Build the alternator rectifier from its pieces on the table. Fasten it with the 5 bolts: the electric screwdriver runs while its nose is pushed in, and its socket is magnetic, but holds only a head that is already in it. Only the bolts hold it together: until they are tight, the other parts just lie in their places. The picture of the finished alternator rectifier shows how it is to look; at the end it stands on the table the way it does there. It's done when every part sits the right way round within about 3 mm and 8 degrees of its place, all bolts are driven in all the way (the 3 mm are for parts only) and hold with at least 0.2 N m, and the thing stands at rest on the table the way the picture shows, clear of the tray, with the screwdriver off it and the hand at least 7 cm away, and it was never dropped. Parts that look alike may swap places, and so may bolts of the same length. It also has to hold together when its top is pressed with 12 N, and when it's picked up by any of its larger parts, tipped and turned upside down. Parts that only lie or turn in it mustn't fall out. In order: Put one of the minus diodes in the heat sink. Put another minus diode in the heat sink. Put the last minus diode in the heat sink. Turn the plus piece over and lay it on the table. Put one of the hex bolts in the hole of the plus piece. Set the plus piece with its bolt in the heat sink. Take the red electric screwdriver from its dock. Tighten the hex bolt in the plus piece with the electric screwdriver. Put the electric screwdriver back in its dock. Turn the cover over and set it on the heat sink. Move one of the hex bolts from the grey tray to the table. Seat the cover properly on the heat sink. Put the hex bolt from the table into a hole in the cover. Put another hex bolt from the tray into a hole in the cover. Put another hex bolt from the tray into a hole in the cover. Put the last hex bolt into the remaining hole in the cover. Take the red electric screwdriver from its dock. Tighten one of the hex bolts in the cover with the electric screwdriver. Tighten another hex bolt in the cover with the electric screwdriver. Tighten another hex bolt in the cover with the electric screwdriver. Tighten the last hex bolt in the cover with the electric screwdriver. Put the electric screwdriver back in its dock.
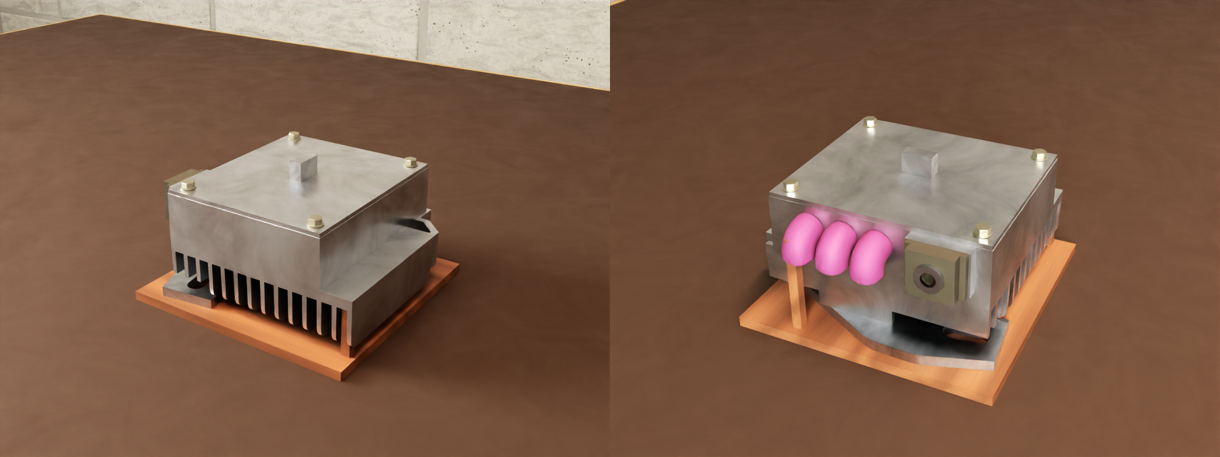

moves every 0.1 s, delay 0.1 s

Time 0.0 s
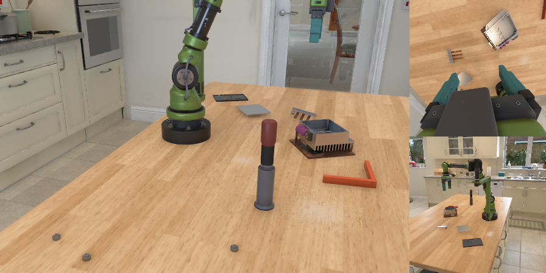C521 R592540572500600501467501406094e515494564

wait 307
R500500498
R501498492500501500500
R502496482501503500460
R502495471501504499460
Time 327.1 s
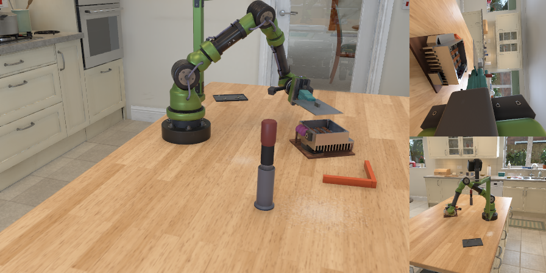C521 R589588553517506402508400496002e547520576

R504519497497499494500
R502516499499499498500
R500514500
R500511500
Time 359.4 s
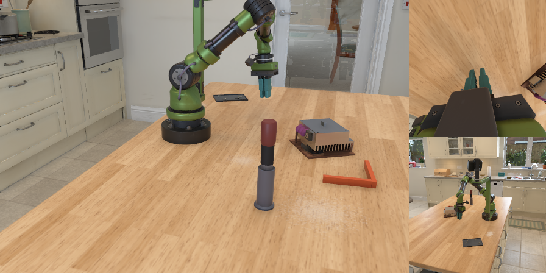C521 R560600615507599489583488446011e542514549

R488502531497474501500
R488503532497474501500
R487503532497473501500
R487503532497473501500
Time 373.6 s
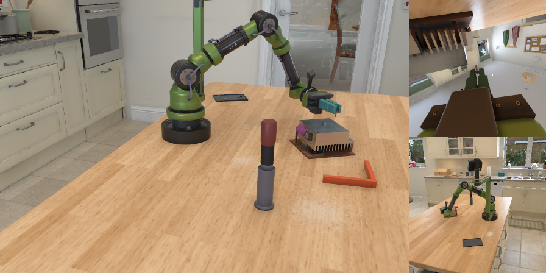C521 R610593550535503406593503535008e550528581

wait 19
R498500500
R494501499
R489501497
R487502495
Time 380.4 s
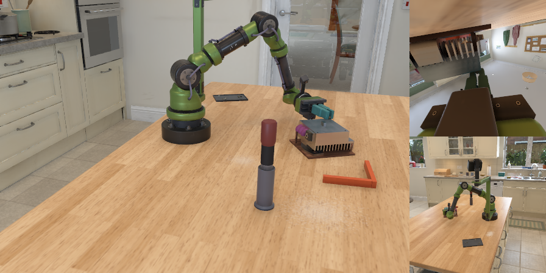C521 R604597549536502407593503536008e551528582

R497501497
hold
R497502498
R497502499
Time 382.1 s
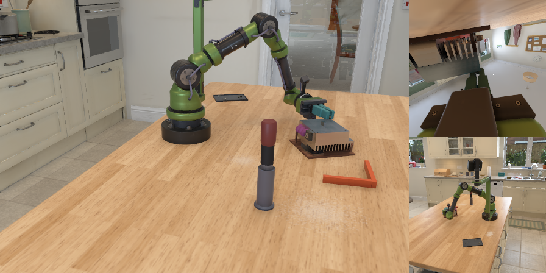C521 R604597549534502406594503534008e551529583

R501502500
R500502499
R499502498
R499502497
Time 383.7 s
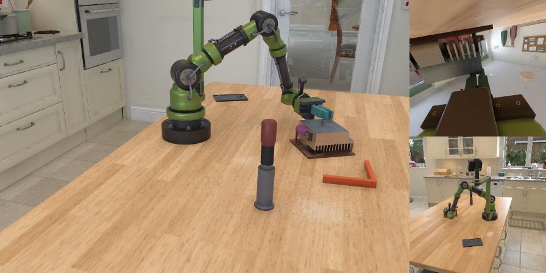C521 R603597549538502408592502538008e550528582

hold
R500502502
hold
hold
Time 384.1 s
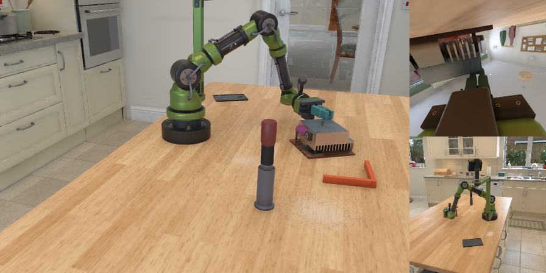C521 R603597549539502408592503539008e550528582

R499502503
R499502504
R500502504
R501503505
hold
R500503504
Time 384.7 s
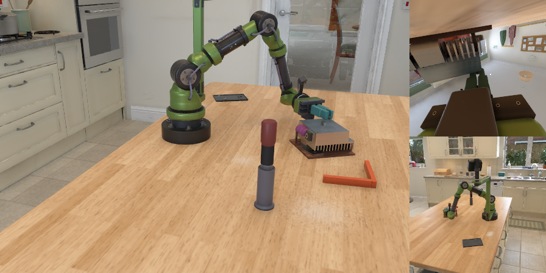C521 R604597550539502408592503539008e550528583

R501502503
R500502501501500501500
R500503500500498500500
R498503498500500500500
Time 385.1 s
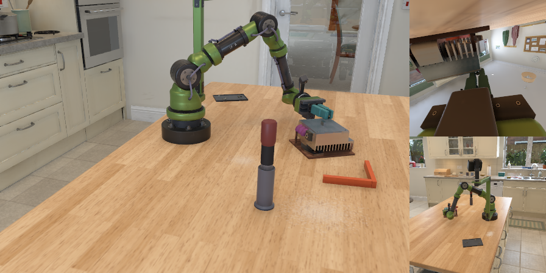C521 R604597550536502407593503536008e550529583

R496502498499504501500
R496503498
R497503499
R498503499
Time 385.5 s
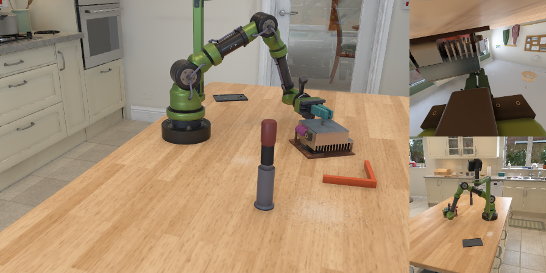C521 R603597550535501406593503535009e550529584

R500503500500501500500
R500503500500500500500
R501502500500499500500
R502502501500499500500
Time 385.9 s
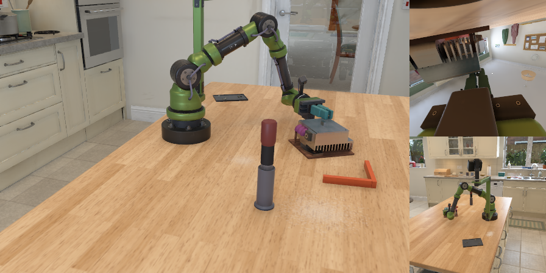C521 R603597550537500407593502537009e550529584

R501502501
R500501501
R500502501500500501500
R501502501
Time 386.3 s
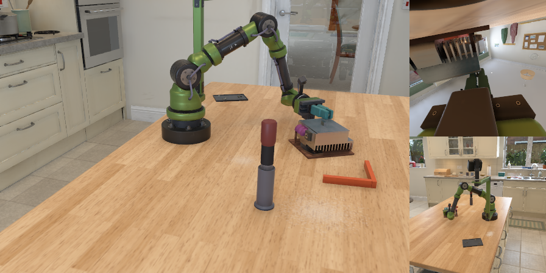C521 R604597550538500407593502538008e550529584

R500502501
R499502501
R499502502
R499502503
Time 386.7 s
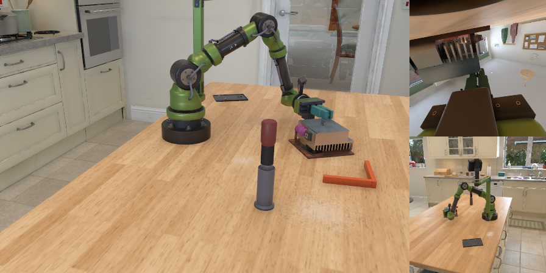C521 R603597550538500407593502538008e550529584

R500502503
hold
hold
R500503501
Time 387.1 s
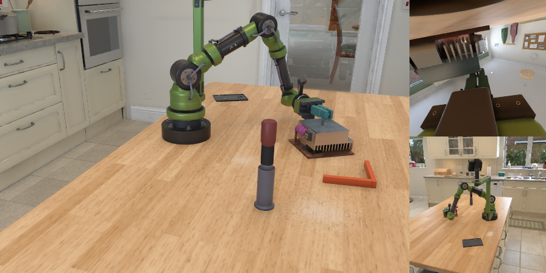C521 R604597550538499407593502538008e550529584

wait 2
R500502501
hold
R500502500
R501502499
hold
R500502498
R500502497
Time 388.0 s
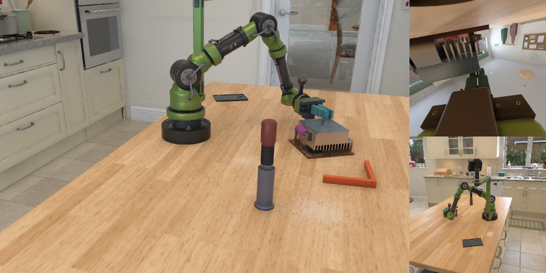C521 R604597550538500407593502538008e550529584

R499501496
R498502497
R498502498
hold
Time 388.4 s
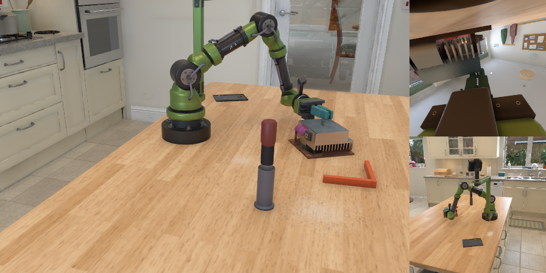C521 R603597549538500408592502538008e550529584

R500501500
hold
R500502500500499500500
R500503500
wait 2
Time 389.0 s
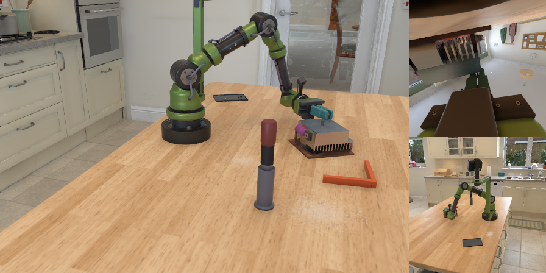C521 R603597549539499408592501539008e550529584

R500502500
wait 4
R500501500
hold
R500502501
R499502502
R499502503
R499502504
R499502504
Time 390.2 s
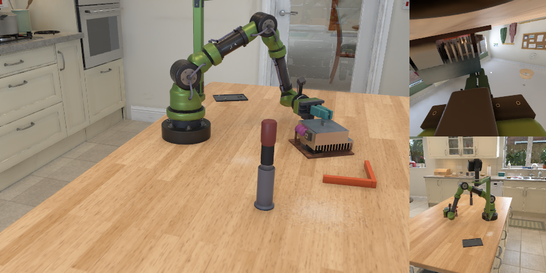C521 R603597550539499408592502539008e550529584

R499502504
R500502504
R501502504
R502502503
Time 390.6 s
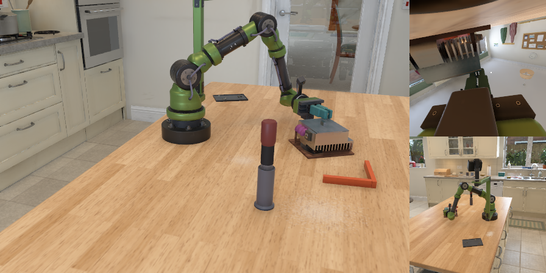C521 R603597550538499408592502538008e550529585

hold
R502502502
R503502501
R502502500
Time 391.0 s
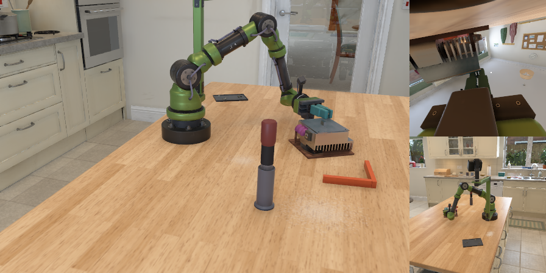C521 R604597551538499408592502538008e550529585

R502502499
R502502498
R502501497
R502501496
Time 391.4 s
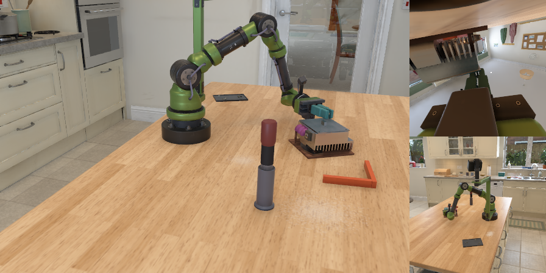C521 R604597551538499408592502538008e550529585

R501502496
hold
R500501498
R499501498
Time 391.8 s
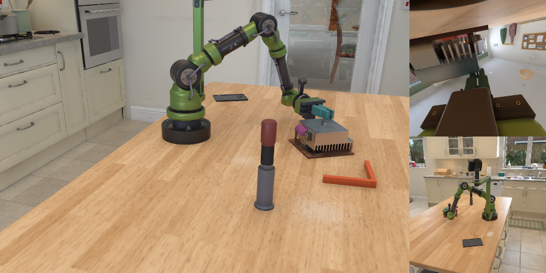C521 R604597550539500408592502539008e550529584

R498502498
R498502498500500500500
R497502498
R496501498
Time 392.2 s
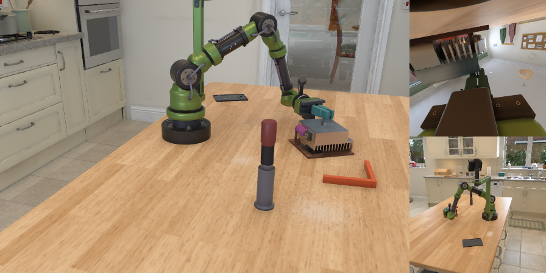C521 R604597550539499408592501539008e550529584

R496501499
R496502500
R499502500
R501502500500499501500
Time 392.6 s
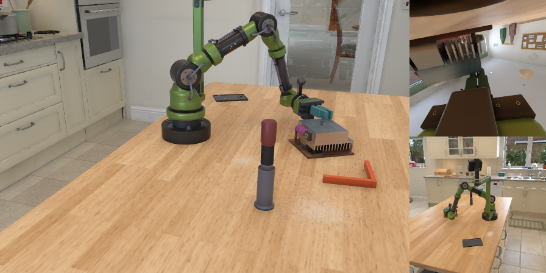C521 R603597549539499408592501539008e550529584

hold
hold
R501502500501499500500
hold
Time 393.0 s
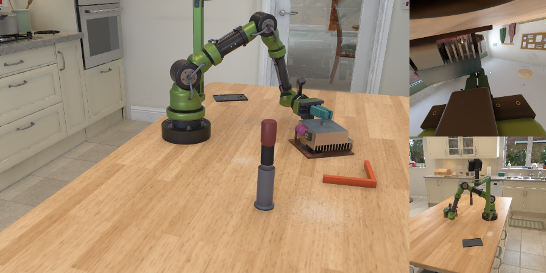C521 R603597549540499408592502540008e550529584

R500502502
R500502503
R500501504
R500501505
R500502505
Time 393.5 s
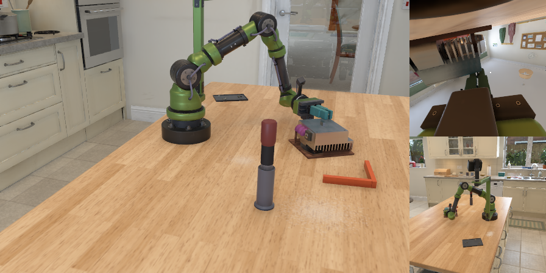C521 R603597550540499408592501540008e550528584

hold
R501502503
R502502504
R502502505
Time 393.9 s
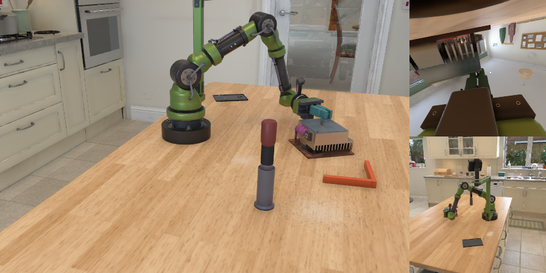C521 R603597550540499408592501540008e550529585

hold
R502501502
R503501502
R503502501
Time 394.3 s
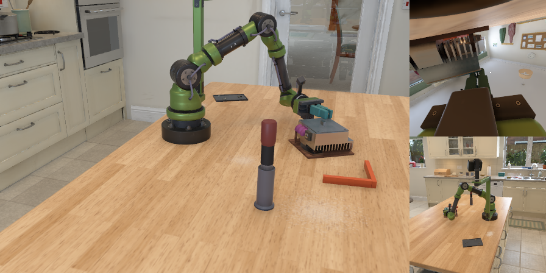C521 R603597551540499408592502540008e550529585

R504502500
hold
hold
R501501500
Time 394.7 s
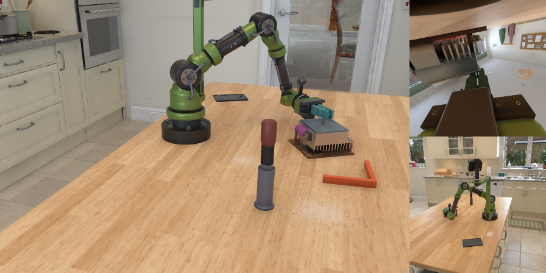C521 R604597551540500408592501540008e550529585

hold
hold
Re451519600
hold
R499499500503501499500e461512569
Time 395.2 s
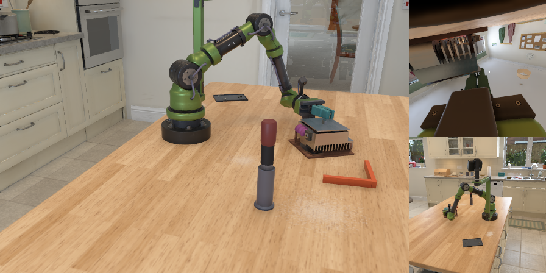C521 R605597551540497409591505540008e548530591

R499497499505501499500
R499494498502501500500e496493499
R499494497501502501500
R499494498501502501500e502492491
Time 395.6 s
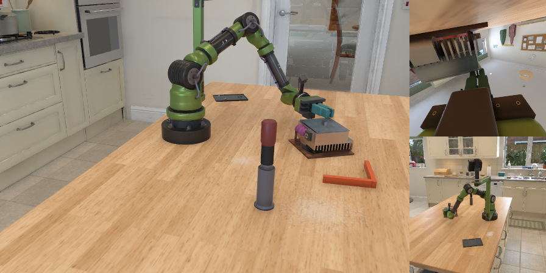C521 R604596550539501408592502539008e538531608

R499495498500502501500
R499495498500502501500e502494492
R499496498
R500498499
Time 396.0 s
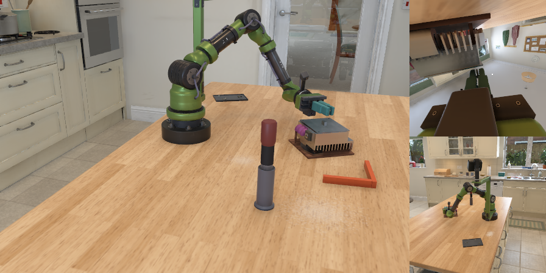C521 R604594549536503407593503536008e539528604

hold
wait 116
R500498500
R500495500e500494494
R500492500501501500500
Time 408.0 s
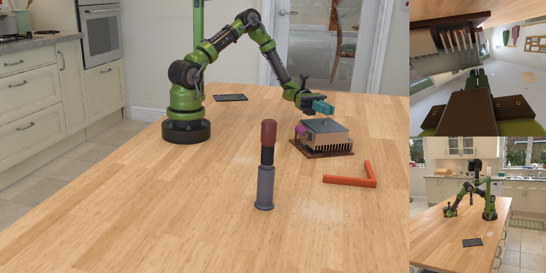C521 R604593549536502407593503536008e539528604

R499491501503502501500e499488489
R499493505507505503500
R498498508511508505500
R496505512515510506500
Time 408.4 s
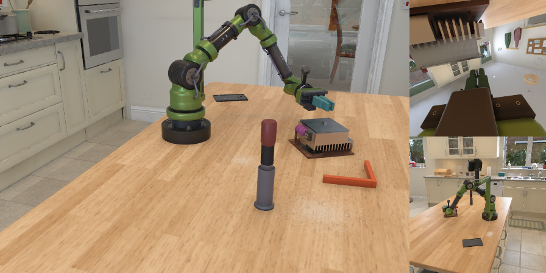C521 R603590550532508406595503533008e539523599

R495512516519512507500
R495516519522513507500
R495518520524513507500
R495518521526512506500
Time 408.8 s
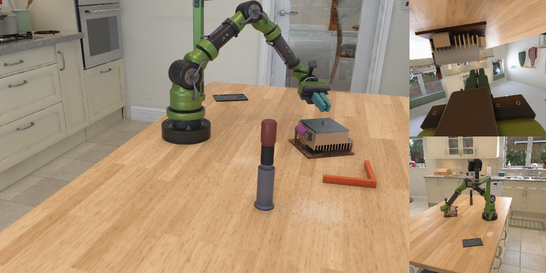C521 R602594557514536408598506517008e540520594

R495518522527511504500
R496517523527510503500
R497516523527509501500
R498515524527509500500
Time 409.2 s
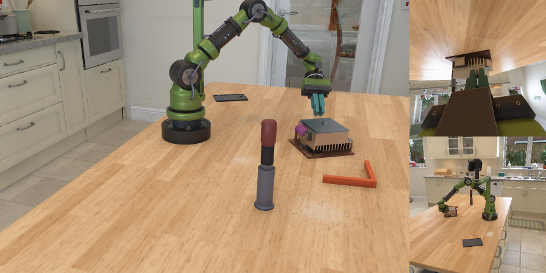C521 R600601565498566425600508505008e542518585

R498515524527508499500
R498514525527508497500
R499513525527507495500
R500513524525507494500
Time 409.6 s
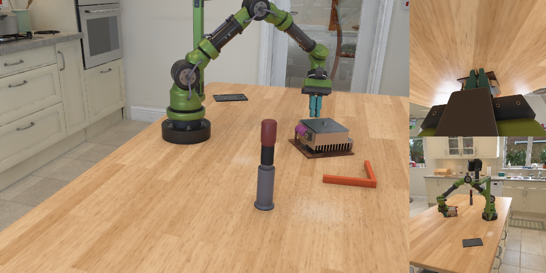C521 R599608577492592462600507494008e542514575

R500513522522507494500
R500514517517505495500
R500514511512503496500
R500513506507502497500
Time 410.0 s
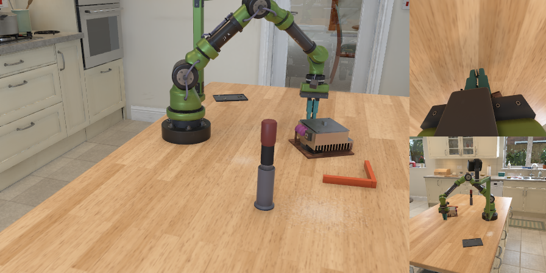C521 R599614586498600494599501486008e541512566

R500510502503501499500
R501506500
hold
R500501500
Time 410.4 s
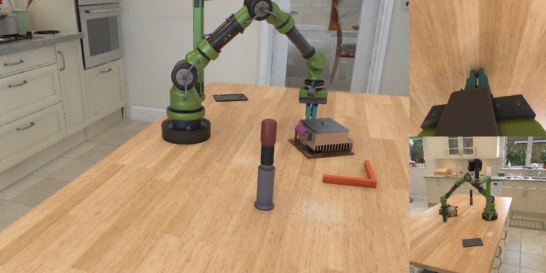C521 R599618588500600500599500484008e542513564

hold
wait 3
R500501500
R500502500
R500503500500500500515
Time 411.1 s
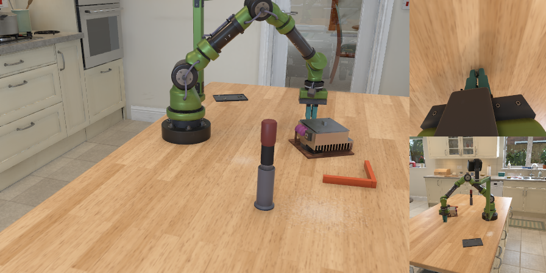C521 R599619588500600500599500484008e543513564

R500502500500500500507
hold
hold
hold
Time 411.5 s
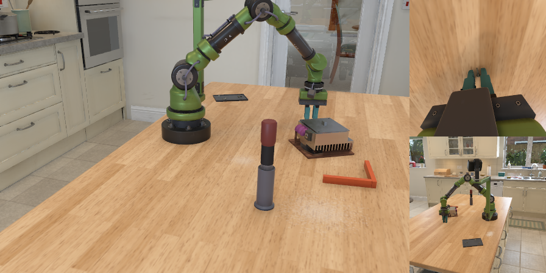C521 R599620588500600500599500484015e543514564

hold
hold
hold
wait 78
R500498500
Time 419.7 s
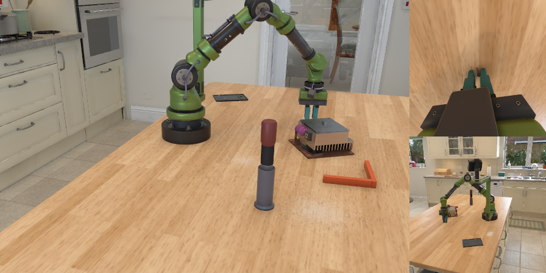C521 R599620588500600500599500484015e543514564

R501496500
R501493500
R500491499500501500500
R499489497500504500500
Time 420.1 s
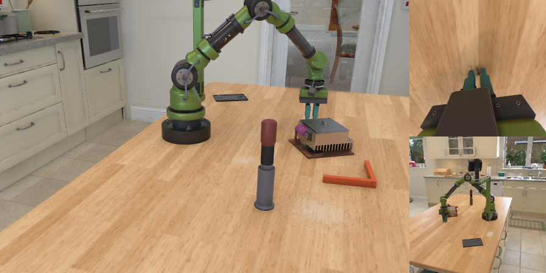C521 R600617588500600500599500484015e542513564

R499487493500510500507
R499485489499517500500
R499485485499522500500
R500484483499526500500
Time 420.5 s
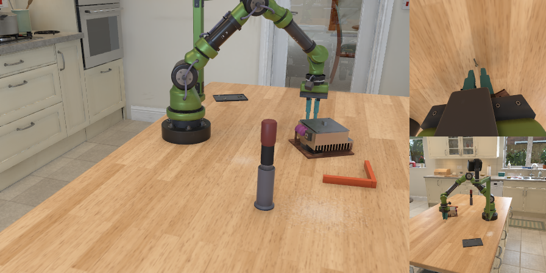C521 R599612584500600499594499466015e539510564

R500484482499528500500
R498485482499529500500
R498486482499529500500
R499486482500529500500
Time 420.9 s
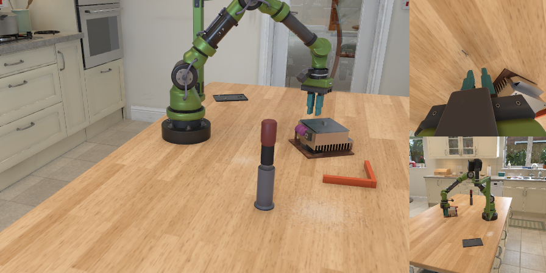C521 R599605576500600498571499430022e535506563

R500486482500529500500
R499488481499529500500
R499488482499529500500
R499488482500529500500
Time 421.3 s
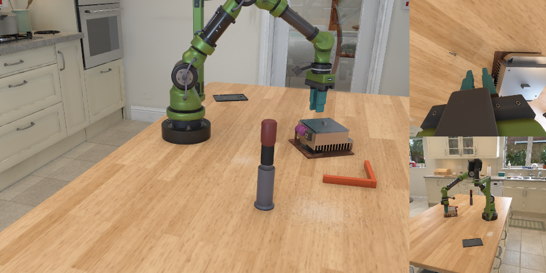C521 R598600569499600498540498408022e532504563

R499488482500529499500
R499488481499529499500
R498489481499529500500
R498490481500529499500
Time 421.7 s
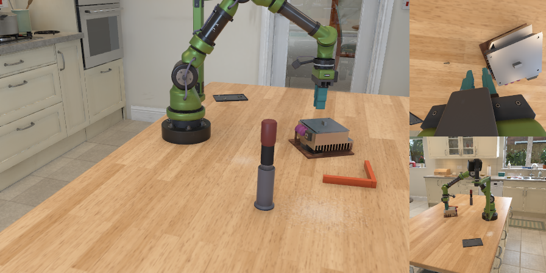C521 R598595562499600498497498400022e529502563

R499491480500528499500
R499492480500529500500
R499492481500529499500
R499493482500529499500
